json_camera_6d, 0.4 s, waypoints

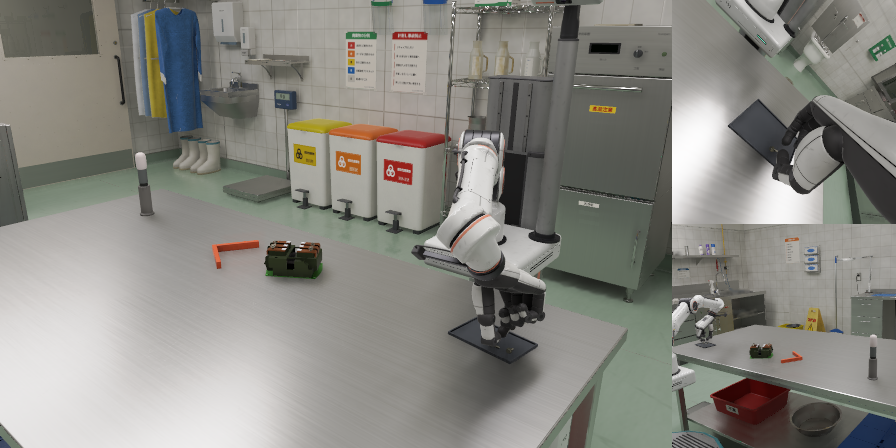R 320 227 1102, 10 97 24, 68 -24 69, 1, tips 24 50 154, 25 83 156, 9 62 106, -14 57 94, -30 55 85. Base. Camera 598, -1 -95 -33
{"arm": {"position": [0.320, 0.227, 1.102], "rotation": [-0.725, -0.089, 0.683, 0.681, -0.242, 0.691], "gripper": 0.001, "thumb": [0.024, 0.050, 0.154], "index": [0.025, 0.083, 0.156], "middle": [0.009, 0.062, 0.106], "ring": [-0.014, 0.057, 0.094], "little": [-0.030, 0.055, 0.085]}, "base": [0.000, 0.000, 0.000]}

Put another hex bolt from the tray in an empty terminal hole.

{"arm": {"position": [0.307, 0.231, 1.113], "rotation": [-0.719, -0.092, 0.689, 0.687, -0.242, 0.685], "gripper": 0.001, "thumb": [0.024, 0.050, 0.155], "index": [0.026, 0.083, 0.156], "middle": [0.009, 0.062, 0.106], "ring": [-0.014, 0.057, 0.094], "little": [-0.030, 0.055, 0.084]}, "base": [0.000, 0.000, 0.000]}
